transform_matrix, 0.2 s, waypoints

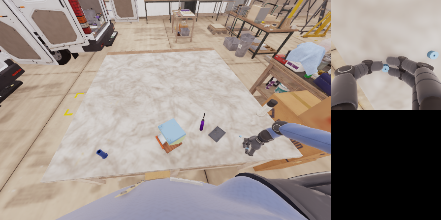R 415 -724 3, 0 0 -100, 93 -36 0, 8, tips 0 -17 158, 15 9 158, -15 16 160. Base. Head -4 51. Camera 129 -16 959, 62 -4 -78, -7 -100 -1
matrix: 0.360 0.933 0.000 0.415 0.933 -0.360 -0.002 -0.724 -0.001 0.001 -1.000 0.003; gripper: 0.008; thumb: 0.000 -0.017 0.158; index: 0.015 0.009 0.158; middle: -0.015 0.016 0.160
base: 0.000 0.000 0.000
head: -0.066 0.896

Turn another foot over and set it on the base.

matrix: 0.358 0.934 0.001 0.415 0.934 -0.358 -0.001 -0.724 0.000 0.001 -1.000 0.023; gripper: 0.000; thumb: 0.000 -0.013 0.156; index: 0.015 0.010 0.158; middle: -0.015 0.008 0.157
